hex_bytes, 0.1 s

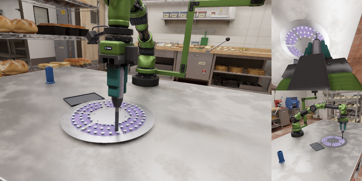R -41 130 402, 0 100 -2, -36 -2 -93, 30. Camera 263, 2 30 95, 100 -5 0

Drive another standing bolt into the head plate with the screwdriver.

80280B7FF800800800FE1
